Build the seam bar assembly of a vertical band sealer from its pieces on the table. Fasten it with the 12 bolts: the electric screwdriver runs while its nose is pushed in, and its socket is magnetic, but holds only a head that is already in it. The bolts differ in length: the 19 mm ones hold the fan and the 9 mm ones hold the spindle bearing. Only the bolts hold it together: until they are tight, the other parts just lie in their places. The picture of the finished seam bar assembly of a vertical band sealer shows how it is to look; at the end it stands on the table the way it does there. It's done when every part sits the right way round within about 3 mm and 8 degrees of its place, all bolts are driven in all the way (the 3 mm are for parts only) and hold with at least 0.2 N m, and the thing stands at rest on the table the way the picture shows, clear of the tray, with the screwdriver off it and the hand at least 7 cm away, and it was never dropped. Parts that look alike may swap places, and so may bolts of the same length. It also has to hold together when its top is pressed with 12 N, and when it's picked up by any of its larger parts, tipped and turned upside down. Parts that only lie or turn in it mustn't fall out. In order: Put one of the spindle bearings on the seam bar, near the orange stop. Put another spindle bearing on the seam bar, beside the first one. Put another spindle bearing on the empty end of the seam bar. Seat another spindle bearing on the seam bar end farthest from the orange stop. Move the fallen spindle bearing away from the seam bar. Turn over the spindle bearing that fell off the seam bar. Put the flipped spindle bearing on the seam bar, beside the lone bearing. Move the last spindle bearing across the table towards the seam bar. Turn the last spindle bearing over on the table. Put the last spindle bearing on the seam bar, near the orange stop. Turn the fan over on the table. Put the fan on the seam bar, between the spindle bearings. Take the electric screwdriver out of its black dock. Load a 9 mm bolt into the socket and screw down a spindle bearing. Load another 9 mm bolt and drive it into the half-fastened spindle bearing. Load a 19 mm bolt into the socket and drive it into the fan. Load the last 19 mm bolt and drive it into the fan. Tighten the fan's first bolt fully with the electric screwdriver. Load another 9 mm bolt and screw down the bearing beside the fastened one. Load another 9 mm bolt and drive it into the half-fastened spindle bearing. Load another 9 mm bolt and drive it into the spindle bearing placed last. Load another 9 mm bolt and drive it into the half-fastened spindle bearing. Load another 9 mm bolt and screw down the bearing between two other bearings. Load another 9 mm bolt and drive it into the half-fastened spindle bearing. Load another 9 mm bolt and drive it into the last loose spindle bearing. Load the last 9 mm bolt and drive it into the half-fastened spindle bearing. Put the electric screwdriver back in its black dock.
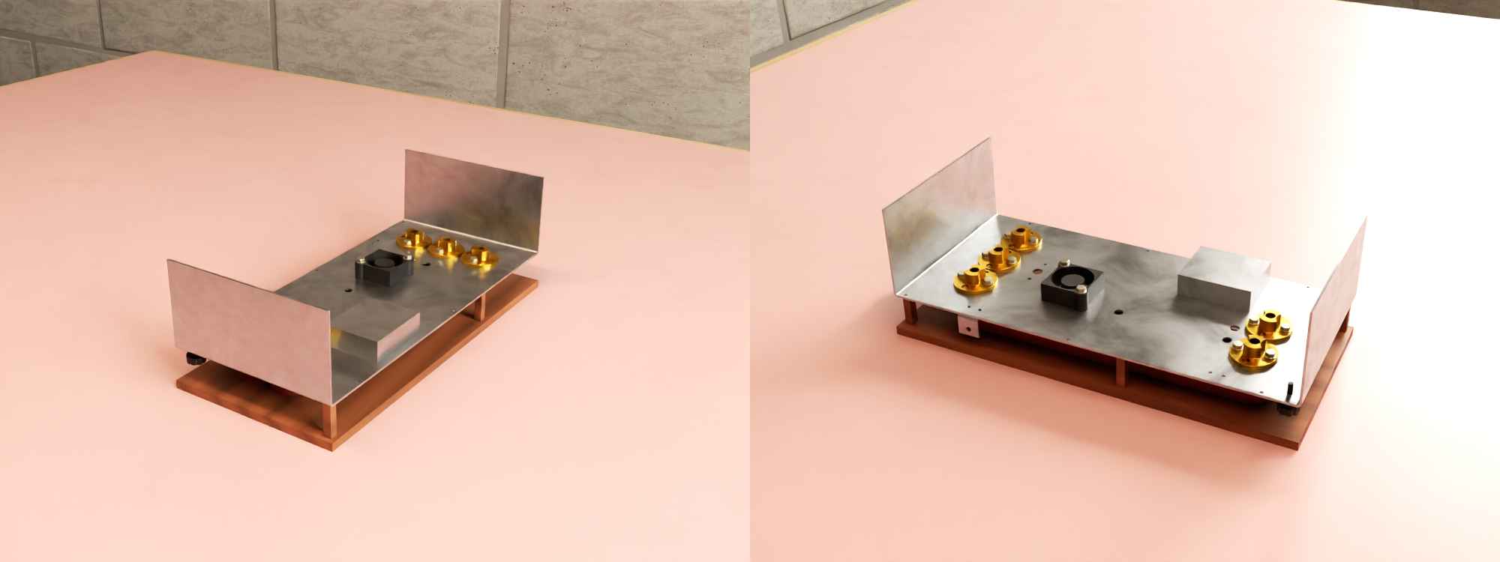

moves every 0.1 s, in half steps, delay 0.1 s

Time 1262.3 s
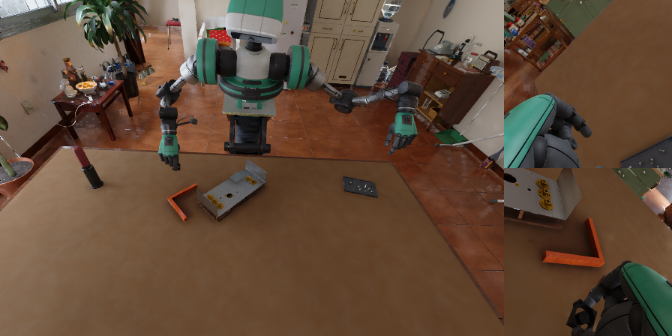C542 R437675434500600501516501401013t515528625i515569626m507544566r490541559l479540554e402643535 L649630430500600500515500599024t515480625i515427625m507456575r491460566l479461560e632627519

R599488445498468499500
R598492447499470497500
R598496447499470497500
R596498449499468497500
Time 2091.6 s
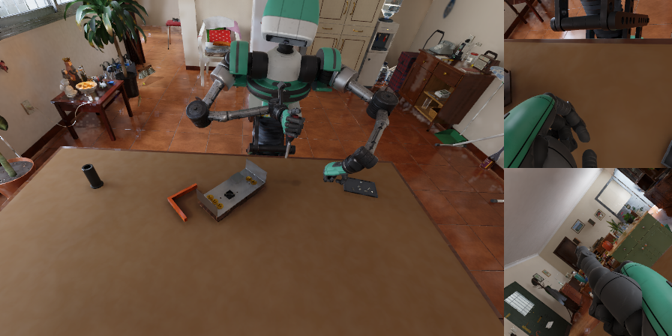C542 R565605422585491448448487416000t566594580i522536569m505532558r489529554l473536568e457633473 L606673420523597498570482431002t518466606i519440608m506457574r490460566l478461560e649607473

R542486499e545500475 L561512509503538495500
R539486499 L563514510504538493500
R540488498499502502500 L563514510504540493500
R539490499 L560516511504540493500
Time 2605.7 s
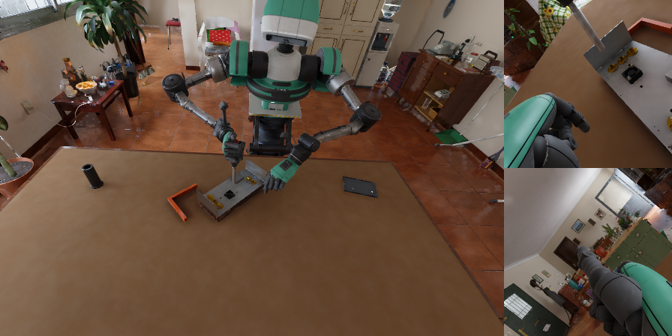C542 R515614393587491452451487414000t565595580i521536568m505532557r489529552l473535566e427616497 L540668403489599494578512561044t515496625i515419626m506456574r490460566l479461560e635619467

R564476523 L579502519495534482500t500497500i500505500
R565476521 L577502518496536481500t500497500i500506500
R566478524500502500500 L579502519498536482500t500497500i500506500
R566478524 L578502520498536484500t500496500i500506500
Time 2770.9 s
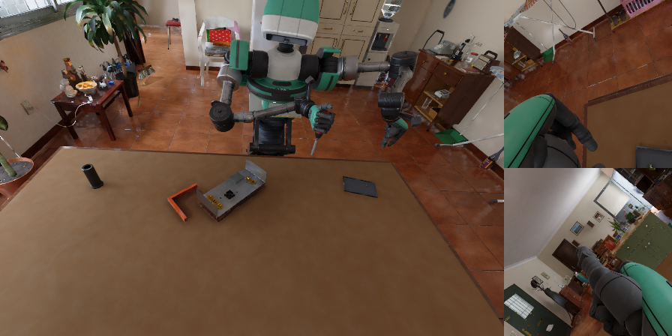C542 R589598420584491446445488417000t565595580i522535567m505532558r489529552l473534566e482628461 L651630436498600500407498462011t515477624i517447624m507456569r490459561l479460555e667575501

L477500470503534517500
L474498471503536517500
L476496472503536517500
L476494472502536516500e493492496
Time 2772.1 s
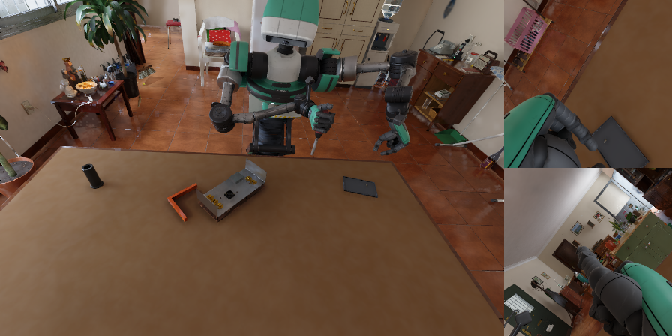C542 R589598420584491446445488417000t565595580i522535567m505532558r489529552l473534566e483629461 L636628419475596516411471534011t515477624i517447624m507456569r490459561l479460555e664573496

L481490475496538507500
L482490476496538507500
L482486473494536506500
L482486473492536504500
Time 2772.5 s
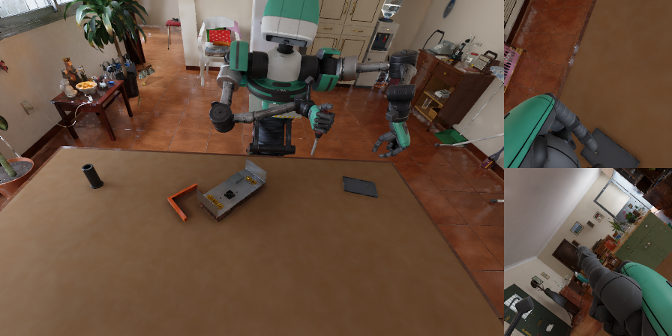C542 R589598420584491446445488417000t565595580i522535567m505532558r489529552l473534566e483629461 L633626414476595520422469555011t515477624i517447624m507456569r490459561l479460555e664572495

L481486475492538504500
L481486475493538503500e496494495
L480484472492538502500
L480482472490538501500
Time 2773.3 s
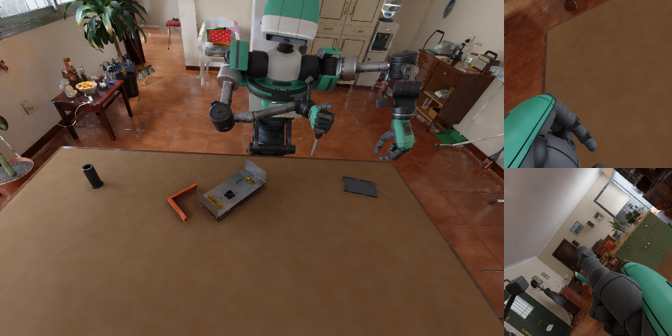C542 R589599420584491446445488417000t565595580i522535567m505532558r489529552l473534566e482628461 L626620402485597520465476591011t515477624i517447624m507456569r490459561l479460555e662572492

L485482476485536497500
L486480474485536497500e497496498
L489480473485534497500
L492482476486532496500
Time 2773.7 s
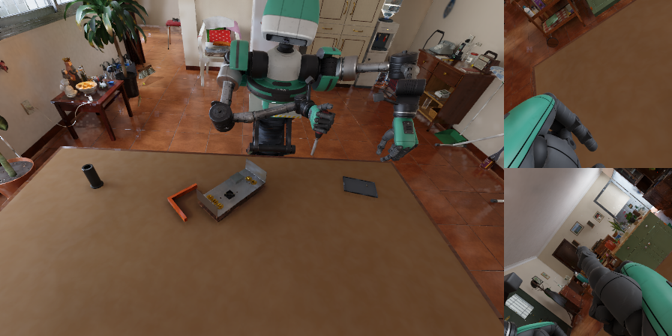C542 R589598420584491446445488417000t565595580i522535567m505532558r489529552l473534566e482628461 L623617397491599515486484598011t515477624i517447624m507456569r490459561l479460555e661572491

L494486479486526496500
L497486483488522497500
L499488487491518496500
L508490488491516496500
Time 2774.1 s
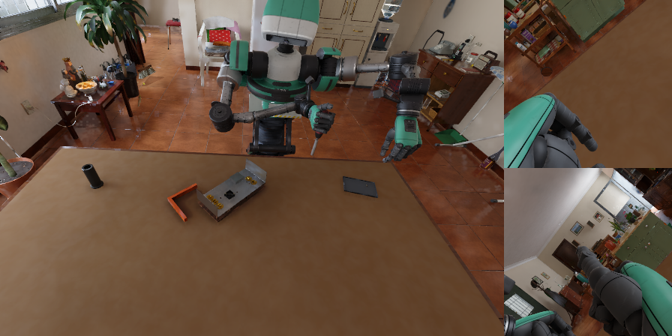C542 R589598420584491446445488417000t565595580i522535567m505532558r489529552l473534566e483628461 L622614392496600506507494600011t515477624i517447624m507456569r490459561l479460555e661572491

L516488487489514495500
L517488489492510497500
hold
L502498501
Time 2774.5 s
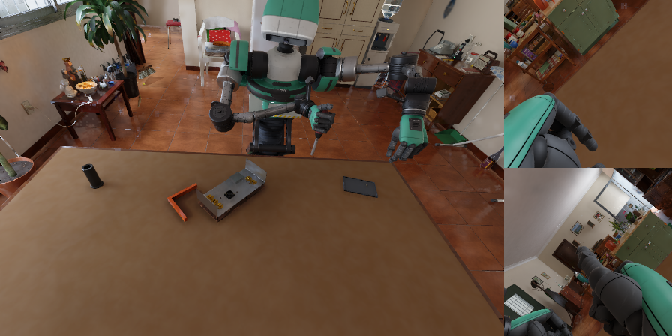C542 R589598420584491446445488417000t565595580i522535567m505532558r489529552l473534566e483628461 L625612389499600501515499599011t515477624i517447624m507456569r490459561l479460555e662573491

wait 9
L500500500498500499500
hold
hold
L499498502
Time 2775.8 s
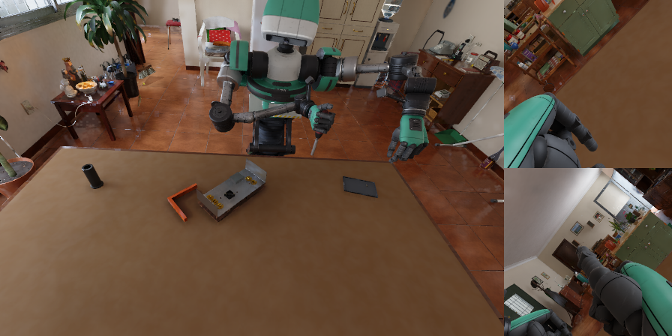C542 R589598420584491446445488417000t565595580i522535567m505532558r489529552l473534566e483628461 L625612389500600500515500599011t515477624i517447624m507456569r490459561l479460555e662573491

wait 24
L500502500
L500506500
L499506502
hold
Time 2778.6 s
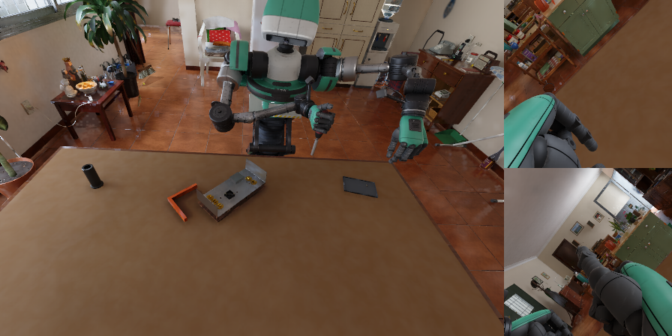C542 R589598420584491446445488417000t565595580i522535567m505532558r489529552l473534566e483628461 L625613389500600500515500599011t515477624i517447624m507456569r490459561l479460555e662574491

hold
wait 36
Lt500499500i500501500r500500501
L507512507503506507500t501489498i502510496
L517528518508518517500t502477494i504521490m500500498r500500499l500500499
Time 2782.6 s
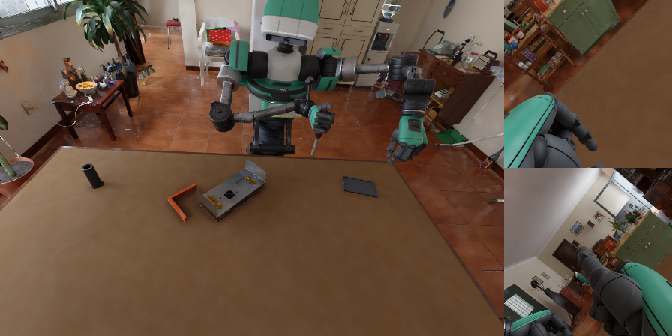C542 R589598420584491446445488417000t565595580i522535567m505532558r489529552l473534566e483628461 L625613390500600500515500599009t515476624i517448624m507456569r490459561l479460555e662574491

L524540525511526527500t503470488i506526483m500500497r500500497l500499498
L526544527510528528500t503477490i504519487m500500497
L527548528508528527500i504517488m500500497r500499497l500499498
L525550531507530526500t504479491i504516489m500500497l500499498
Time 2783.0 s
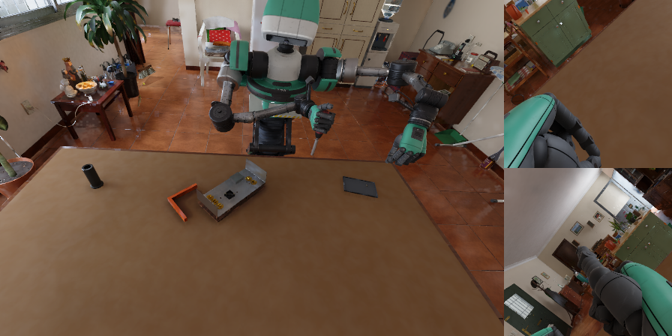C542 R589598420584491446445488417000t565595580i522535567m505532558r489529552l473534566e483628461 L629621395484598508532498595000t514466622i519459619m507456566r490459559l478459553e665580494

L527550535505532525500t504480492i504515490r499499498l500499498
L530554534503532524500t504482492i503514491m500499498
L532556535502534523500t503484494i502512493r500499499
L532560535498534521500t503486495i502511494e503524499
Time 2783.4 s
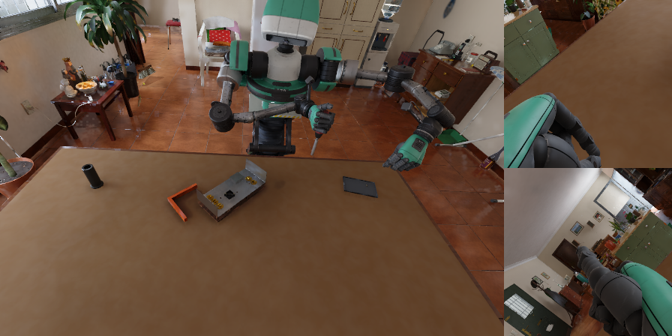C542 R589598420584491446445488417000t565595580i522535567m505532558r489529552l473534566e483628461 L634631401470594516552502585000t514466622i519458620m507455563r490457557l478458551e668587497

Re501500498 L529562539493536517500t503487495i502510494
L530564542492536516500t503488496i502510494
L529562543488538511500t503489497i502509495
L529570543487538506500
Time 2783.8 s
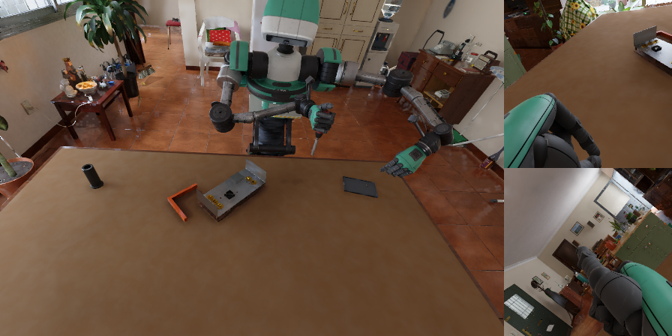C542 R589598420584491446445488417000t565595580i522535567m505532558r489529552l473534566e483628461 L639642408464591520569512572000t514467622i519458620m507455563r490457556l478458551e668592497

L526568541483536501500i502508495
L523566537482536498500t502489496
L522562536481536492500
L518558534481534490500t502488496i502509495
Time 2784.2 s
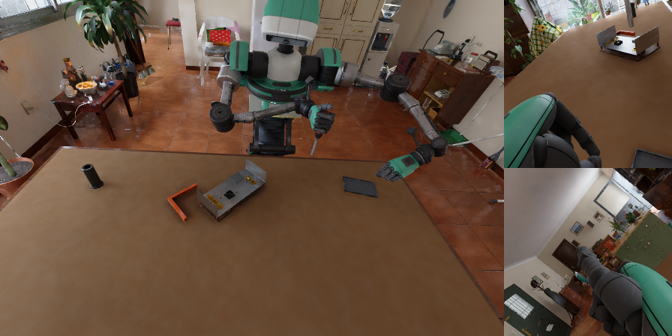C542 R589599420584491446445488417000t565595580i522535567m505532558r489529552l473534566e483628461 L644656416467592519584520551000t515467622i519458620m507455563r490457556l478458551e668597496

L521556533480532487500t503486495i503511494
L521554533482532483500t503485494i503512493
L519550532482532481500
L513548530483530479500t503486495i502511494
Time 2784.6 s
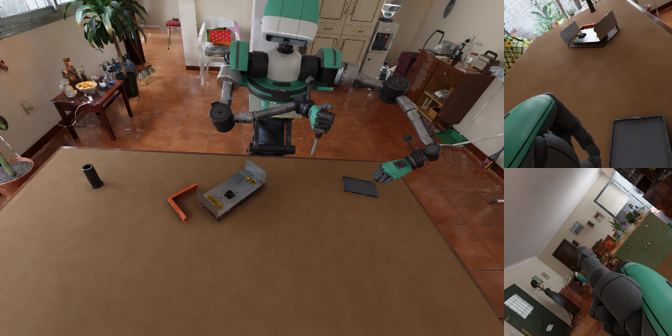C542 R589598420584491446445488417000t565595580i522535567m505532558r489529552l473534566e483628461 L649669423481597511596516524000t514467622i519458620m507455563r490457556l478458551e668600497

L514546529482528476500i502511493
L514544529484526477500
L510532521488520482500t503487496i502510494
Li502509495
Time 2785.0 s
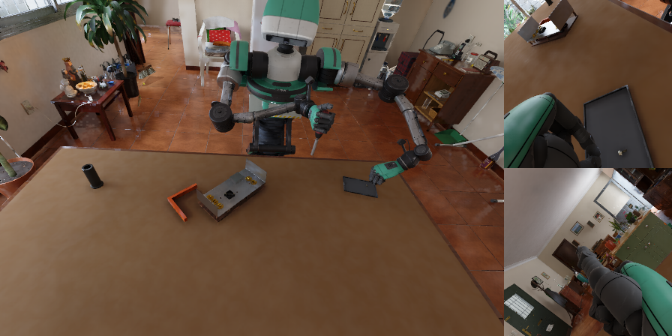C542 R589598420584491446445488417000t565595580i522535567m505532558r489529552l473534566e483628461 L653679429497600502600503504000t514467622i519458620m507455563r490457556l478458551e670600501

hold
Lt503488496
Li502509495
Lt503489496i502508495
hold
hold
Lt503487496i502510495
Lt503486495i502511494
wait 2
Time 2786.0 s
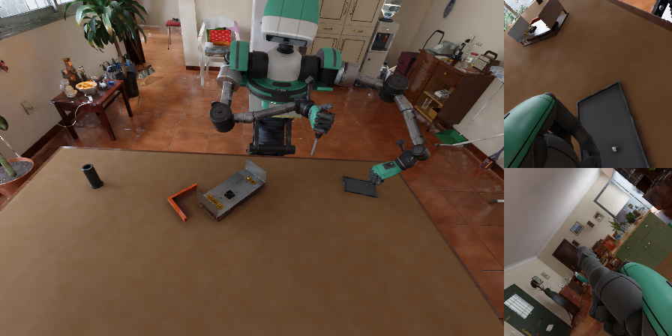C542 R589598420584491446445488417000t565595580i522535567m505532558r489529552l473534566e483628461 L653680429499600500600501502000t514467622i519458620m507455563r490457556l478458551e670600502

Lt503487495i502510494
Lt503488496i502509495
hold
hold
Lt503489496i502508495
hold
hold
Lt503487495i502509494
Lt503485495i502511494
Lt503484494i502512493
hold
Lt503485495i502511493
Lt503486495
Li502510494
Lt504487495i502509494
hold
Lt503487496
Lt503485495i502511494
hold
hold
Lt503486495
Lt504487496i502510494
Lt504488496i502509495
Li502508495
Lt503488496
Li502508495
hold
Lt503487496i502509495
Lt503486495i502510494
hold
Lt503487495
hold
hold
Lt504486495
Li502511493
hold
hold
Lt504485495
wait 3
Li502512494
L499504509t503494498i501509497m500499498r499499498l500499498
L498510521t502502501i500502501m500499497
L500514529t502510502i499494504r500499498
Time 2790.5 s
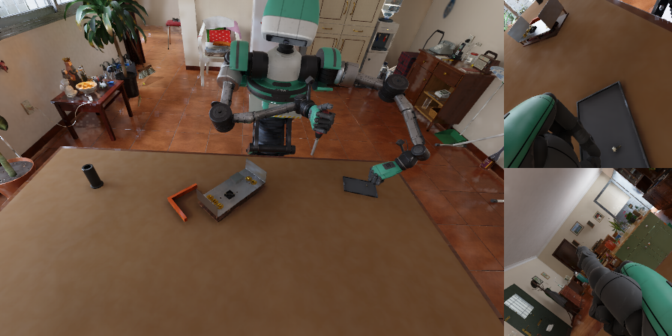C542 R589598420584491446445488417000t565595580i522535567m505532558r489529552l473534566e483628461 L653680430499600500600501502000t514467622i519459621m507454562r490457556l478458551e670600503

L501516532m500501503r500501502l501501502
L501518524i499495502m500502505r500502504l501502504
L499518512m500502506r500502505l501502504
L499514502m500501504l501502503
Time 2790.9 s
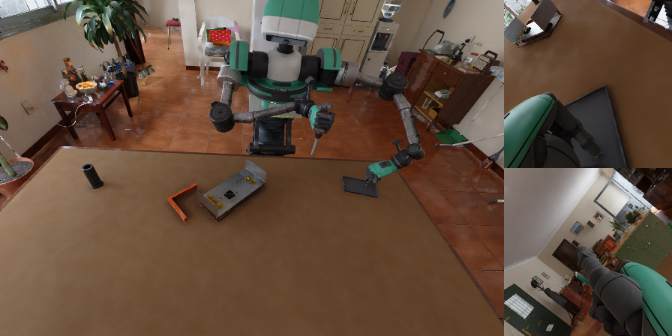C542 R589598420584491446445488417000t565595580i522535567m505532558r489529552l473534566e483628461 L653683435500600500600500502007t515477624i518454624m507455563r490457557l478458552e672600507

L500510500m500500503r500501502e498496492
L499506502m500500502l500500501
L499502502r500500501l500500501
L499502502
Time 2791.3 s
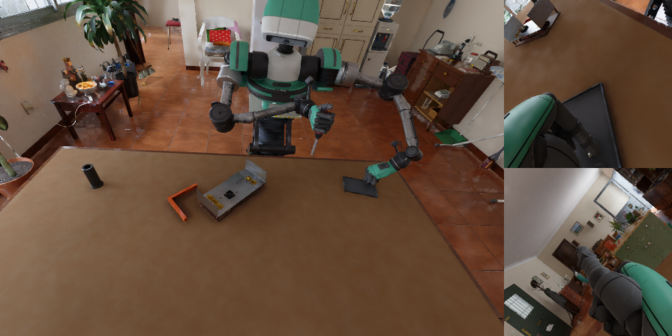C542 R589599420584491446445488417000t565595580i522535567m505532558r489529552l473534566e483629461 L653686435499600500600501502008t516477624i518453624m507456568r490459560l479460555e672600506

L500502500m500500501
L499500497
L499498497
L499498494500510500500
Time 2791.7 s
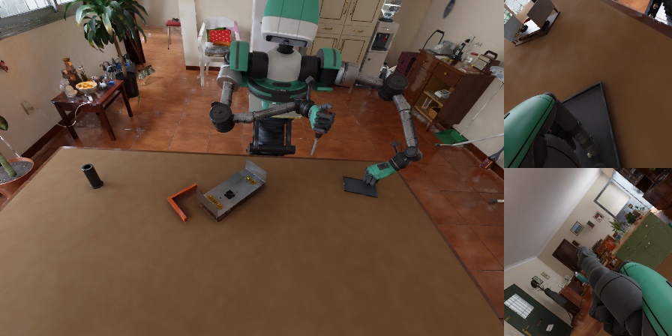C542 R589598420584491446445488417000t565595580i522535567m505532558r489529552l473534566e483628461 L653686435499600500600501502008t516477624i518453624m507456569r490459561l479460555e671600505

L501500491500526500500
L502500487500538500500
L500500486500540500500
L499500487500540500500
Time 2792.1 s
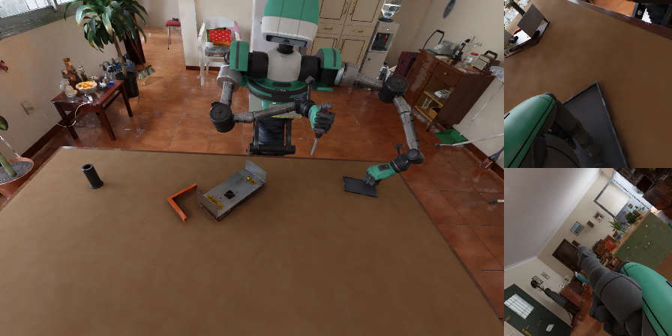C542 R589598420584491446445488417000t565595580i522535567m505532558r489529552l473534566e483628461 L653686434499600500599501487008t516477624i518453624m507456569r490459561l479460555e669601500

L498498489500540500500
L496498488501540498500i501503499
L494500487499540497500i499500500
L493500488498540499500i500499500
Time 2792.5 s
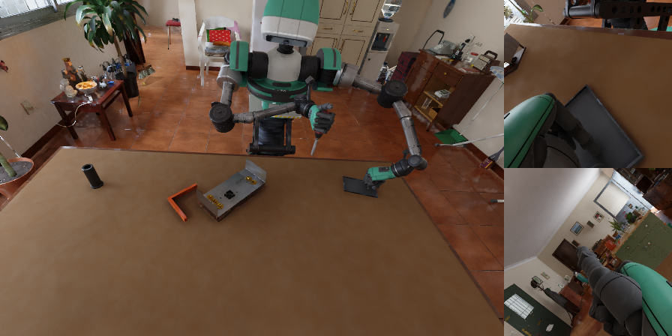C542 R589598420584491446445488417000t565595580i522535567m505532558r489529552l473534566e483628461 L653686431499600500592501460007t516477624i518454624m507456569r490459561l479460555e665603492

L492498490500540500500
L491498492500540500500e474500463
L488500492501540498500
L488498492501538498500
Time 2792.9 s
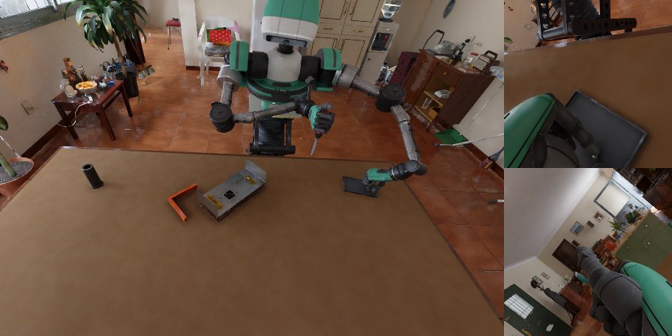C542 R589598420584491446445488417000t565595580i522535567m505532558r489529552l473534566e483628461 L651686429499600500577501436008t516477624i518453624m507456569r490459561l479460555e660604485

L487500494500538500500
L493496496500530500500
L497490498
L500482500
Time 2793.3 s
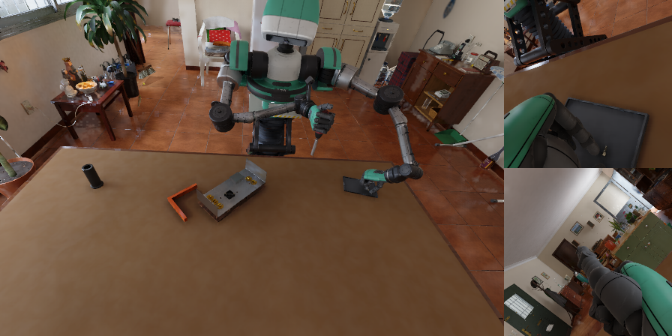C542 R589599420584491446445488417000t565595580i522535567m505532558r489529552l473534566e483628461 L649686428499600500559501419008t516477624i518453624m507456569r490459561l479460555e656604480

L499476502i500499501
L488474497500500500500i499494500
L472474488i499495500
L469480485
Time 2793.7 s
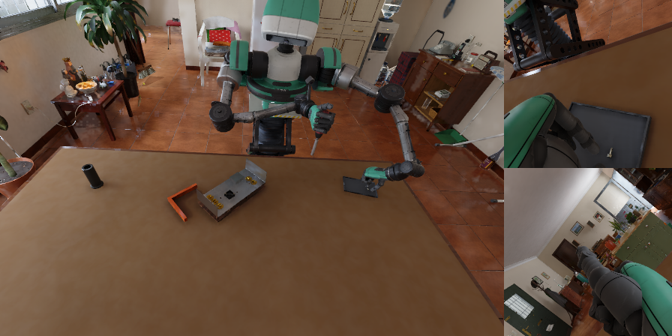C542 R589598420584491446445488417000t565595580i522535567m505532558r489529552l473534566e483628461 L648682427500600500557500418009t516477624i518451625m507456569r490459561l479460555e657602480

hold
hold
hold
hold
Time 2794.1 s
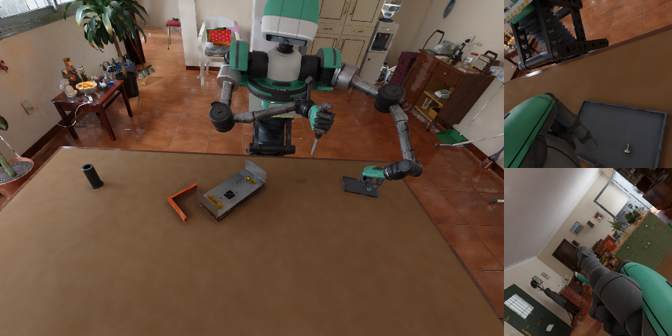C542 R589598420584491446445488417000t565595580i522535567m505532558r489529552l473534566e483628461 L644680425500600500557500418011t516477624i517447624m507456569r490459561l479460555e656602479

hold
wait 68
L500496500
L500474500e505482503
L500442500
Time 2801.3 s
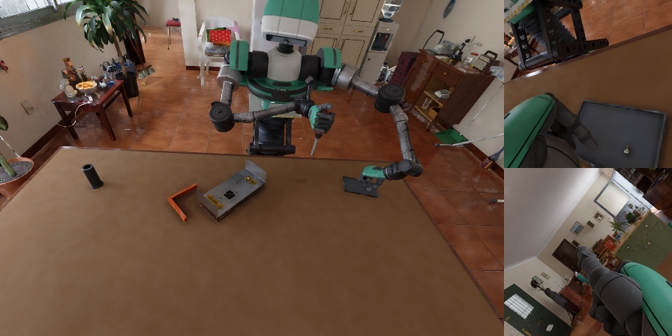C542 R589598420584491446445488417000t565595580i522535567m505532558r489529552l473534566e483628461 L645680425500600500557501418011t516478624i517447624m507456569r490459561l479460555e656602479

L498412499
L498396499
L499390502e512460515
L498388503
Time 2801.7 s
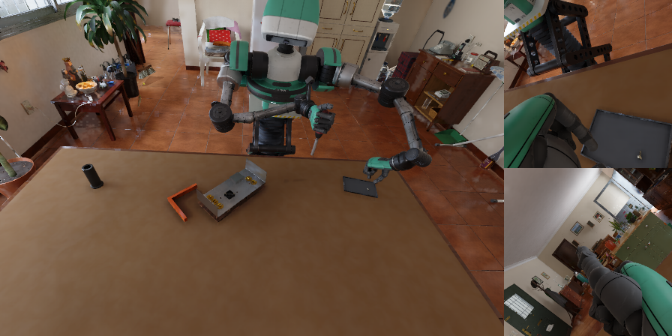C542 R589598420584491446445488417000t565595580i522535567m505532558r489529552l473534566e483628461 L645664425500600500557500418011t516478624i517447624m507456569r490459561l479460555e659595482

L498386503
L496390502
L498398499e497462501
L499414497e489450498
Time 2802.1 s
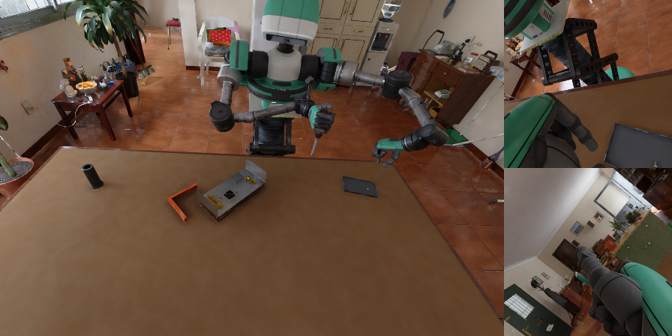C542 R589598420584491446445488417000t565595580i522535567m505532558r489529552l473534566e482628461 L644642426500600500557500418011t516478624i517447624m507456569r490459561l479460555e661588485

Re500500500 L501446498
L500474500e494476498
Re501512496
Le497488501
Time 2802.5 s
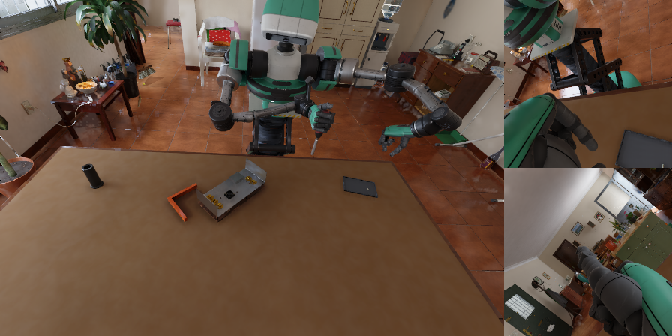C542 R589599420584491446445488417000t565595580i522535567m505532558r489529552l473534566e482628462 L644631426500600501557501418011t516478624i517447624m507456569r490459561l479460555e660582484

Re501508496
L498494499e499492502
hold
hold
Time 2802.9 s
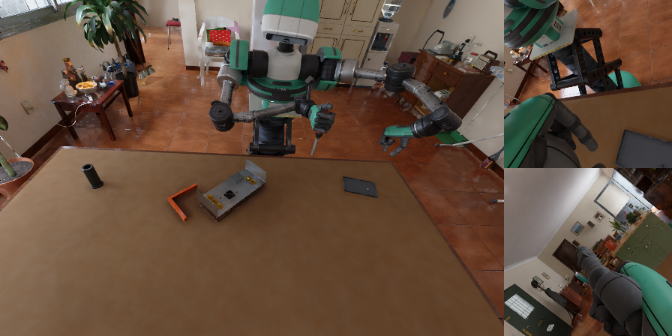C542 R589599420584491446445488417000t565595580i522535567m505532558r489529552l473534566e482628461 L644631425500600501557501418011t516478624i517447624m507456569r490459561l479460555e660582484

hold
hold
hold
hold
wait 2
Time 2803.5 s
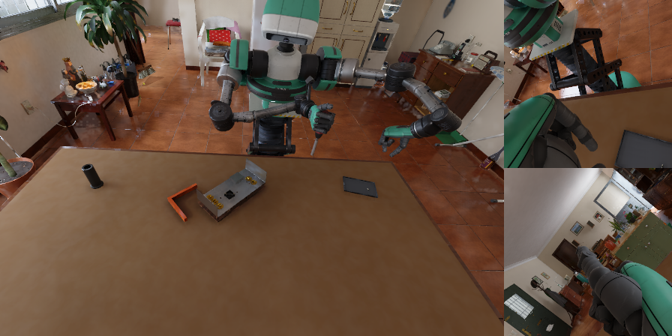C542 R589598420584491446445488417000t565595580i522535567m505532558r489529552l473534566e482627462 L644630425500600500557500418011t516478624i517447624m507456569r490459561l479460555e659581484

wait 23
L497500501501500498500
L494504501501498496500
L487510501502494494500
L480514501502492489500e501516498
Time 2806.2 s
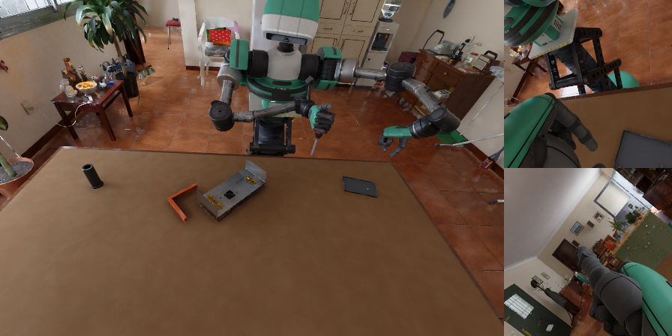C542 R589598420584491446445488417000t565595580i522535567m505532558r489529552l473534566e482627462 L644631425502600501558500418011t516478624i517447624m507456569r490459561l479460555e659581484

L473518501504488486500e501526496
L469522503504484483500e502530497
L465522503502480482500e501530498
L461522505500476478500e503534499
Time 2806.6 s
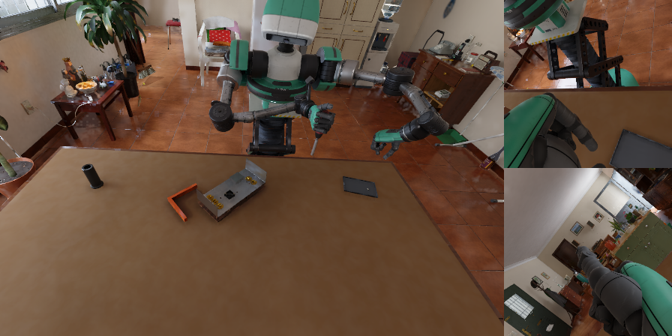C542 R589598420584491446445488417000t565595580i522535567m505532558r489529552l473534566e482628461 L638635425511599504565496424011t516478624i517447624m507456569r490459561l479460555e659585483

L457522507498472477500e503538499
L455522506497466476500e503544502
L455516503494460477500e504542505
L457514507491454477500e506546509
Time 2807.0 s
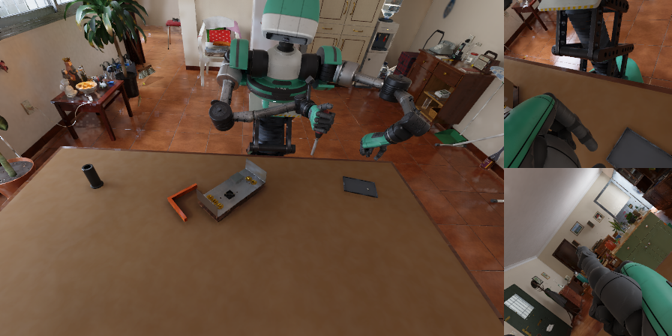C542 R589598420584491446445488417000t565595580i522535567m505532558r489529552l473534566e482627462 L631638426524597506576485436011t516478624i517447624m507456569r490459561l479460555e660592483

L458508508487448480500e507550514
L462500506483442482500e507548519
L468498505484436485500e507548522
L472494506482432488500e508546524
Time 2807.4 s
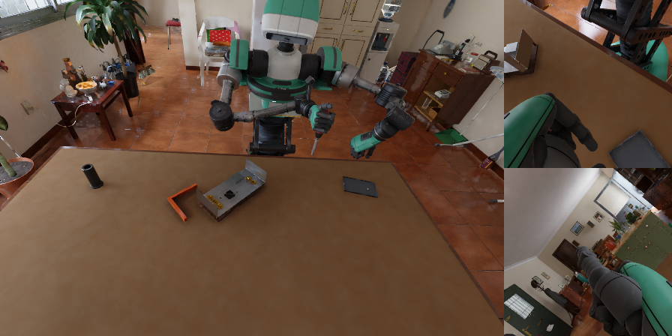C542 R589598420584491446445488417000t565595580i522535567m505532558r489529552l473534566e482627462 L624640427536593510589469468011t516478624i517447624m507456569r490459561l479460555e661602486

L478488504481428492500e510546528
L484480502478424497500e510540533
L493478500478422500500e508540534
L498472499478422504500e509534537
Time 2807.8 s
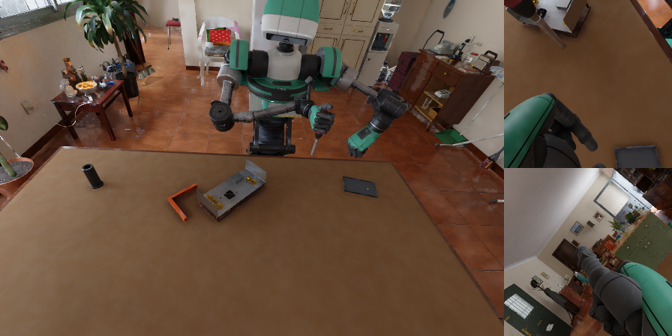C542 R589599420584491446445488417000t565595580i522535567m505532558r489529552l473534566e482628462 L619639428535592516591462518011t516478624i517447624m507456569r490459561l479460555e663611491

L503472499478422507500e509532537
L507468497477426509500e509528537
L511466498478430512500e508524534
L514464497478436514500e508518534
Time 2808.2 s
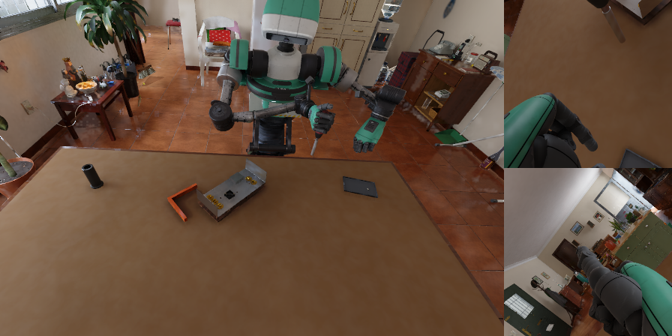C542 R589598420584491446445488417000t565595580i522535567m505532558r489529552l473534566e482627462 L619632428520597516564474572011t516478624i517447624m507456569r490459561l479460555e664617498

L516466498480442513500e508516532
L516466498481450511500e506512528
L514470500482456512500
L513474502485464512500
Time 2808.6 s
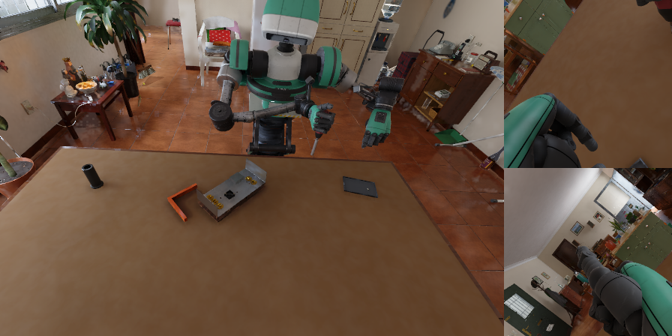C542 R589598420584491446445488417000t565595580i522535567m505532558r489529552l473534566e482627462 L622626427507599509536489592011t516478624i517447624m507456569r490459561l479460555e666621505

L511480502489474509500
L507484500492482504500
L504490501496490502500
hold
